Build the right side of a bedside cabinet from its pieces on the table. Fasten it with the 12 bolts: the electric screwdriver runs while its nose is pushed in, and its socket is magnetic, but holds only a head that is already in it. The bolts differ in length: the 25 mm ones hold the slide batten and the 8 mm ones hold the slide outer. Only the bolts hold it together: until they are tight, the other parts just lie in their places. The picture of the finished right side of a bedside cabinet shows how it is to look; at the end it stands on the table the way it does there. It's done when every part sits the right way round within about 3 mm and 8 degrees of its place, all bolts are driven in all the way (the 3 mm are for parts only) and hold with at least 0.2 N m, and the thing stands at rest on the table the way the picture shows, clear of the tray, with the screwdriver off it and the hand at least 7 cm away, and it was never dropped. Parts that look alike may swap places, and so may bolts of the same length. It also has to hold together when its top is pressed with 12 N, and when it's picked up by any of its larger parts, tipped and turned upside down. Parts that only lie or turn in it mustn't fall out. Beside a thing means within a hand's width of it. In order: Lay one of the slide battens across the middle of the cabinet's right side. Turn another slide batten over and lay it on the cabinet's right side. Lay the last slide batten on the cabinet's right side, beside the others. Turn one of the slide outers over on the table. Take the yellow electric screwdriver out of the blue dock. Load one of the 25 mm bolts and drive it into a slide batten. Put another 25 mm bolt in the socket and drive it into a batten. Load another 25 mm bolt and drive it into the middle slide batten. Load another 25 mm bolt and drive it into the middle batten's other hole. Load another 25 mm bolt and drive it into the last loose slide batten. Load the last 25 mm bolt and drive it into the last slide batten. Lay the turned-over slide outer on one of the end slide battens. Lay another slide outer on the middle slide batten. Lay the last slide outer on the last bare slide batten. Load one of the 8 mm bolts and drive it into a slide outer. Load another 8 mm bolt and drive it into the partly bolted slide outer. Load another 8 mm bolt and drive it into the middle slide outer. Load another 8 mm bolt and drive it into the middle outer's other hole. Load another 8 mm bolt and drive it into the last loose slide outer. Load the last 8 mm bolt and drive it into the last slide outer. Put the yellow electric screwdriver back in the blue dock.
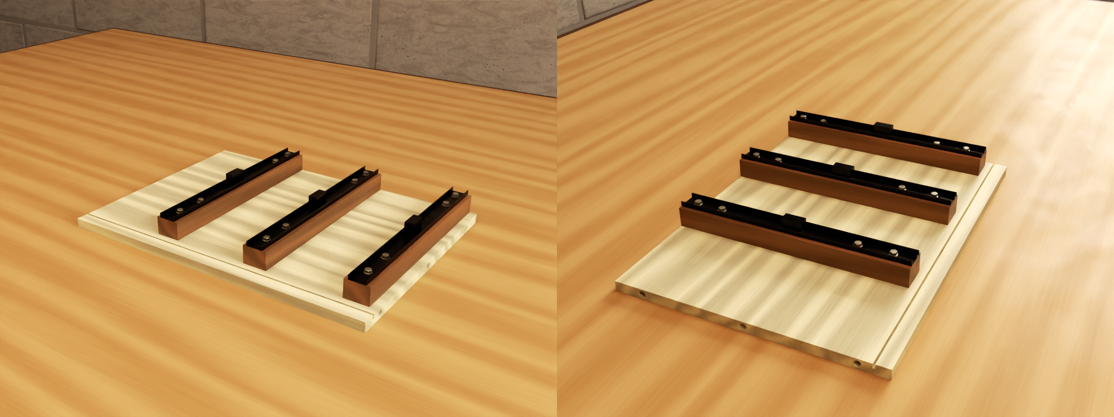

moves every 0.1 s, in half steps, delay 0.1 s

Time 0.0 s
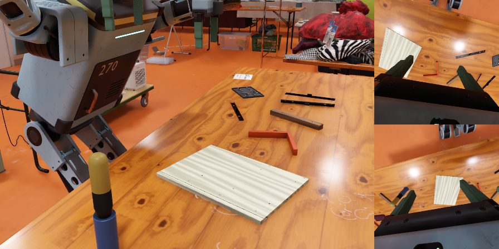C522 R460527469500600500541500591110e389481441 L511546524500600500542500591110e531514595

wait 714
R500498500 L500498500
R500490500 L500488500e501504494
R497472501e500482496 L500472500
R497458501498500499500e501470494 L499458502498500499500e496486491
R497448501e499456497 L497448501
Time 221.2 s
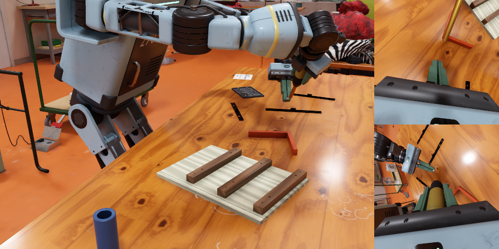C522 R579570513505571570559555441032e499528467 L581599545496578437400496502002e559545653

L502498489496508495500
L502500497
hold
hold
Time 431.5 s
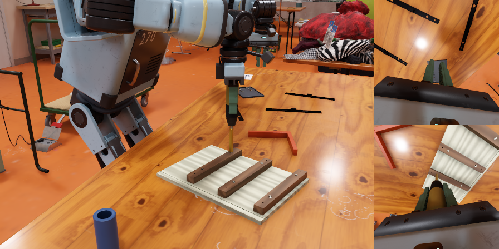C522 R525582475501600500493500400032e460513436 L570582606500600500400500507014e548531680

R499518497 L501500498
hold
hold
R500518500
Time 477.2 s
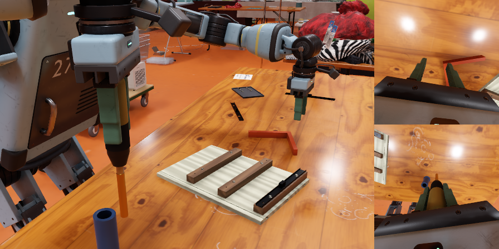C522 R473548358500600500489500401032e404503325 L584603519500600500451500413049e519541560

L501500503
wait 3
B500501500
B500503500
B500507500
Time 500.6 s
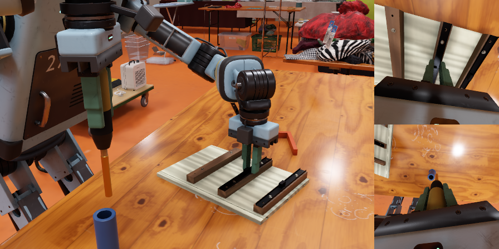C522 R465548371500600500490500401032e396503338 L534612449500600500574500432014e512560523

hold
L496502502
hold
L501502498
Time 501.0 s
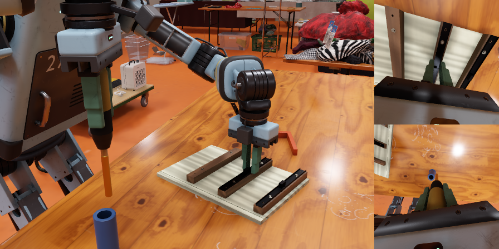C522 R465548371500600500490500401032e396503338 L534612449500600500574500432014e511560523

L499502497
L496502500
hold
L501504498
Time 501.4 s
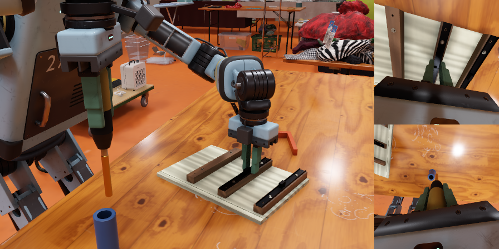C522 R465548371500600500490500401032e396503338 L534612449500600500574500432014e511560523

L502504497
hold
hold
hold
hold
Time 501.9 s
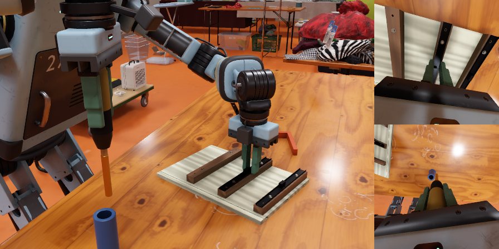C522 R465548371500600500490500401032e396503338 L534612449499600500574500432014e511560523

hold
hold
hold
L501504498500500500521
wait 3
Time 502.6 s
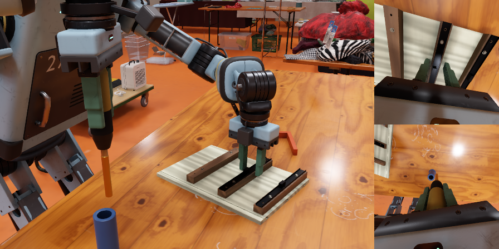C522 R465548371500600500489500401032e396503338 L534613448499600500574501432035e511560522

L500496500
L500484500
L500470500
L500458500
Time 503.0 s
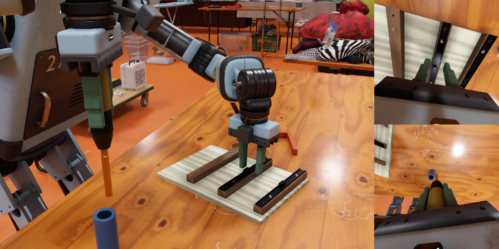C522 R465548371500600500490500401032e396503338 L534609449499600500574500432035e512559522

L497454501
L498464503
L499480502
L500492500
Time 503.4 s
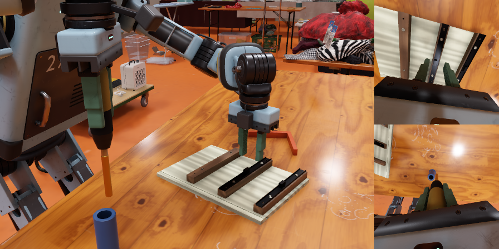C522 R465548371500600500490500401032e396503338 L534602449500600500574500432035e513557523

L500498500
hold
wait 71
L500494500
L500480504500502500500
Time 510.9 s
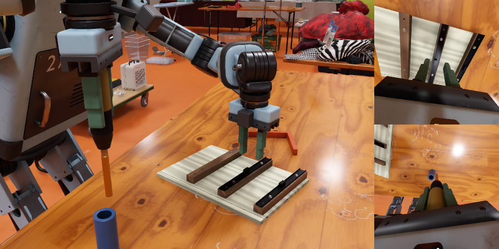C522 R465548371500600500490500401032e396503338 L534601449499600500574501432035e514556523

L501470514500508500514
L501476540500520500500
L503486565500534500500
L505498585499544502500
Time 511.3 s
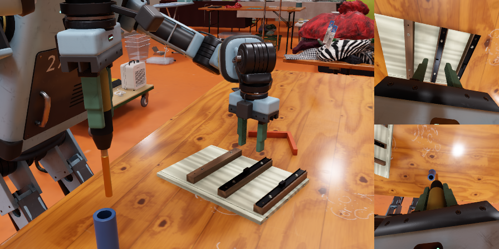C522 R465548371500600500490500401032e396503338 L534596455500600500566500425049e516554531

L505504596499550502500
L506508602500552500500
L508508603500552500500
L507510605500552500500
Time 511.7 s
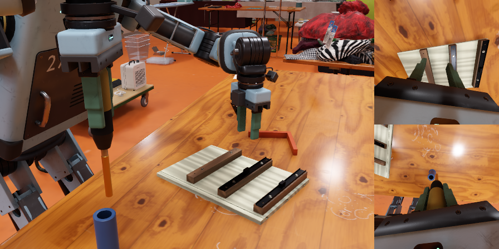C522 R465548371500600500490500401032e396503338 L535597473500600500538500408049e516553547

L508508603500552500500
L506508602500554500500
L504510598500552500500
L505510589500546500500
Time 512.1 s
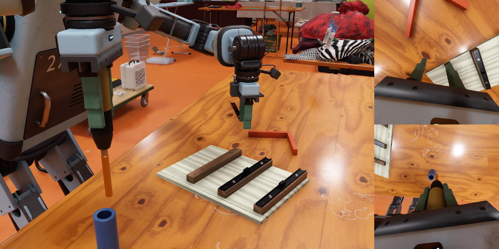C522 R465548371500600500490500401032e396503338 L537599498500600500494500400049e509547573

L506508576502538501500
L505504557502530501500
L502502543500524500500
L501502540500520500500
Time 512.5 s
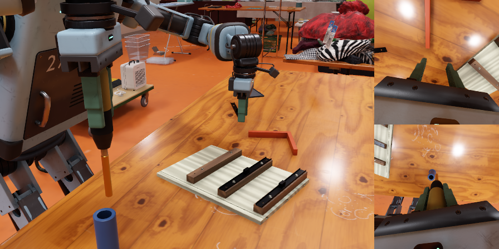C522 R465548371500600500490500401032e396503338 L538601512500600500470500405049e505543582

L503504549500524500500
L505506566500532500500
L504506582500542500500
L504508594500548500500
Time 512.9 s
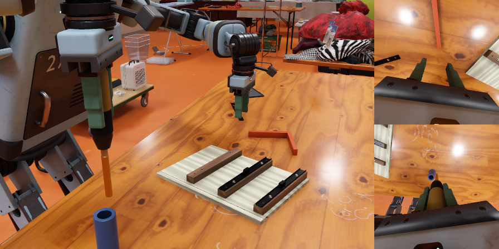C522 R465548371500600500490500401032e396503338 L538602523500600500452500412049e500539590

L504510598500550500500
L503510603500552500500
L503510603500554500500
L504508601500554500500
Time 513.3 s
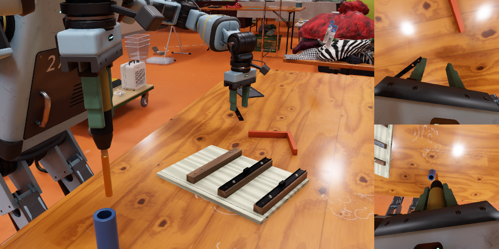C522 R465548371500600500490500401032e396503338 L539604544500600500423500436049e491529601

L508508598500552500500
L509508594500550500500
L507508586500546500500
L506506571500538500500
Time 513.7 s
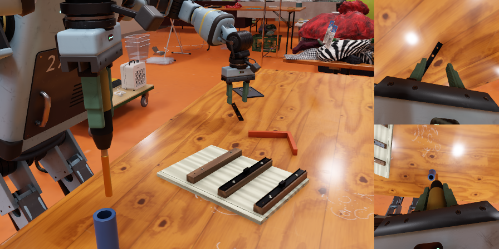C522 R465548371500600500490500401032e396503338 L541605565500600500404500470049e483521607

L505504554500528500500
L503502534500518500500
L501500517500510500500
L501500505
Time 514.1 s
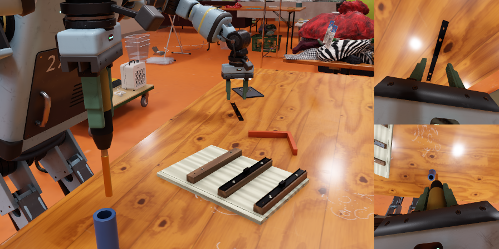C522 R465548371500600500490500401032e396503338 L542606578500600500400500492049e480517609

hold
hold
hold
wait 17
L500502500500500500486
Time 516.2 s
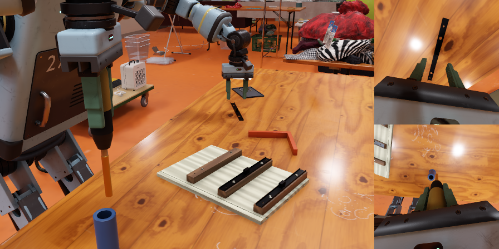C522 R465548371500600500490500401032e396503338 L542606578500600500400500494049e480517609

L500512493
L502524485500502500500
L503532483500504500500
L503534488
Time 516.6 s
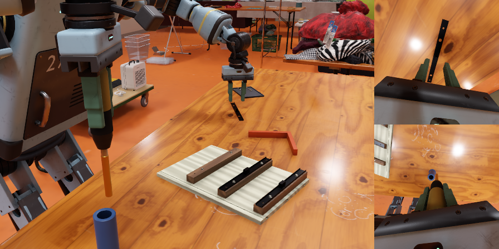C522 R465548371500600500490500401032e396503338 L542609577500600500400500494035e481519608

L502532492
L502530497
L500526500
L497520501
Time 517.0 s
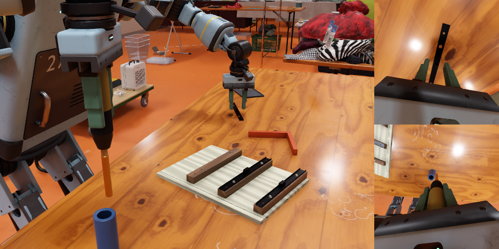C522 R465548371500600500490500401032e396503338 L543616575500600499400500496035e484523607

L498510499
hold
hold
L500500500500500500464
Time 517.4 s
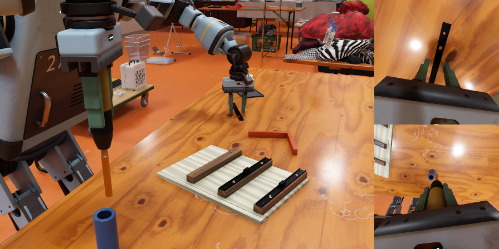C522 R465548371500600500490500401032e396503338 L543619575500600500400500496035e484524606

hold
hold
hold
hold
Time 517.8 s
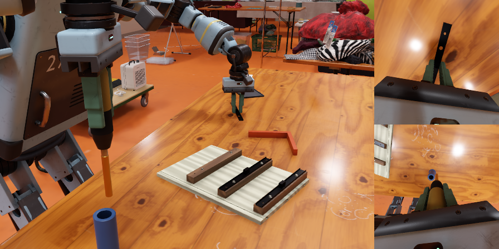C522 R465548371500600500490500401032e396503338 L543619575500600500400500496014e484524606

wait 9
L500492500
L500478500
L500458500
L498440496500502500500
L492434479500506500500
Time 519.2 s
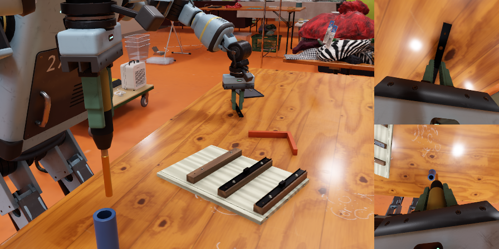C522 R465548371500600500490500401032e396503338 L543614575500600500400500496014e483522607

L484446448500510500500
L478466424500516500500
L475482410502518501500
L475490403500518500500
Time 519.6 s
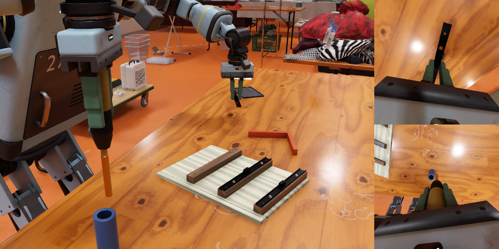C522 R465548371500600500490500401032e396503338 L540603565500600500400500503014e482519608

L475494403500518500500
L474494400499520502500e538536472
L474494400499520502500
L476494401500520500500
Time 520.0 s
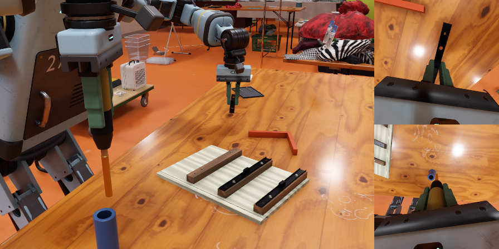C522 R465548371500600500490500401032e396504338 L534601544500600500402500518014e489526603

L472498404500518500500
L472498404500518500500
L475496403500520500500
L474496400500520500500
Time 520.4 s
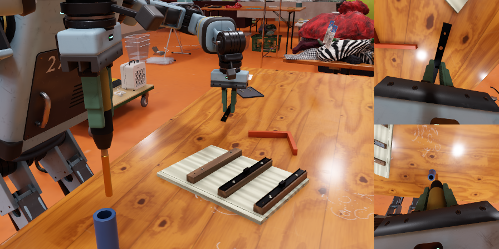C522 R465548371500600500490500401032e396504338 L528600522500600500405500531014e498536593

L475498403498518499500
L473498402498518499500
L475498403500518500500
L476494401500520500500
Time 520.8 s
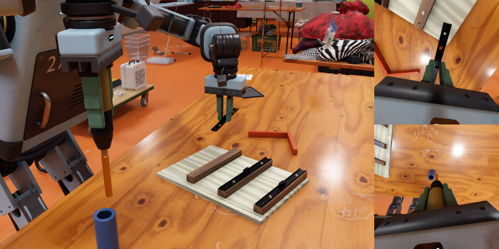C522 R465548371500600500490500401032e396504338 L522599501500600500411500545014e508546577

L475494403500520500500
L472496404499520502500
L470496402499518502500
L473502409498518499500
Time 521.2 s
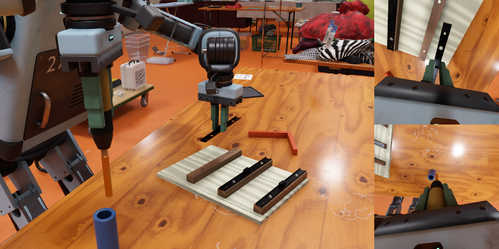C522 R465548371500600500490500401032e396504338 L517598479500600500418500558014e514552556

L477514418498516499500
L483530439500512500500
L489544463500508500500
L495546485
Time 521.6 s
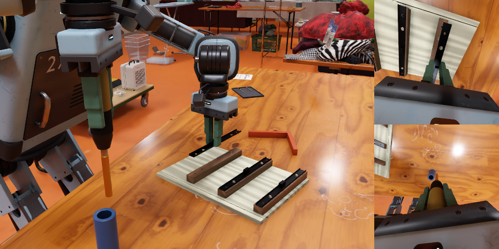C522 R465548371500600500490500401032e396504338 L512601462500600500425500567014e516555538

L498534496
L498518499
L500506500
hold
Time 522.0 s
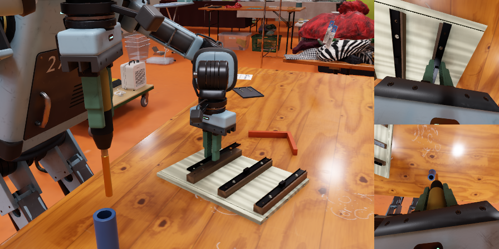C522 R465548371500600500490500401032e396504338 L511609460500600500427500568014e514558537

hold
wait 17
L500504500
L501510498
L501514498
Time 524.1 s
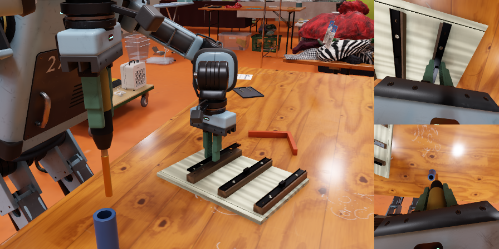C522 R465548371500600500490500401032e396504338 L511609460500600500427500568014e514558537

L500512500
L500508500
L500506500
L500506500
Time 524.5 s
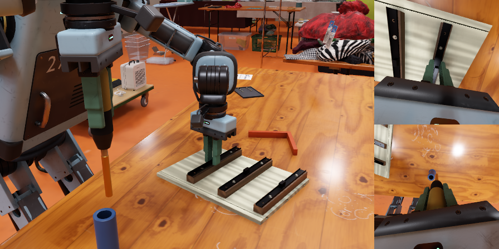C522 R465548371500600500490500401032e396504338 L511612460500600500427500568014e513559537

L503504499
hold
L500504504
L498504503
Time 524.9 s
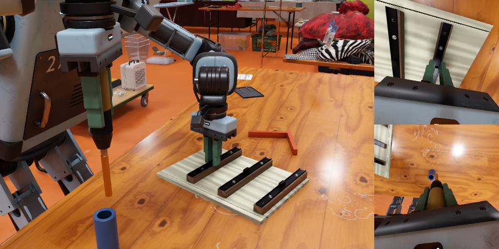C522 R465548371500600500490500401032e396504338 L511612460500600500426500568014e513559537

L503504499
hold
L498504503
hold
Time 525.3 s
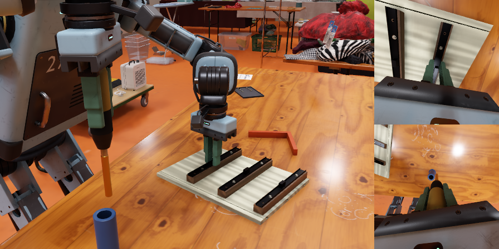C522 R465548371500600500490500401032e396504338 L511612460500600500427500568014e513559537

L501506498
L502506497
L497504501
L496504502
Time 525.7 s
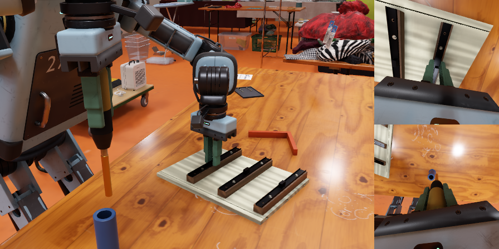C522 R465548371500600500490500401032e396504338 L511612460500600500427500568014e513559537

L500504500
L504504498
hold
hold
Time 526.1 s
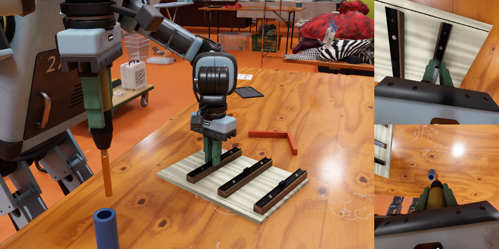C522 R465548371500600500490500401032e396504338 L511612460499600500427500568014e513559537

hold
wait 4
L502504497500500500521
hold
hold
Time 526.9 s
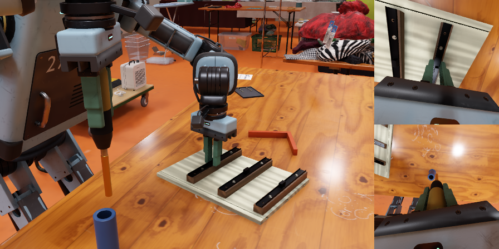C522 R465548371500600500490500401032e396504338 L511612459499600500426499568023e513559536

hold
hold
L501490503
L501476503
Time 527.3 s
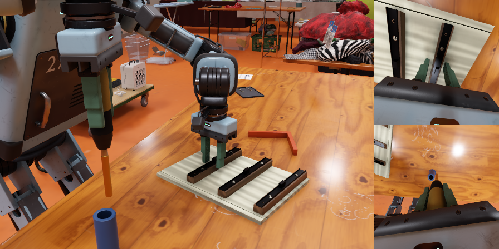C522 R465548371500600500490500401032e396504338 L511612459499600500427499568035e513559536

L501462503
L500456504
L499462502
L499474502
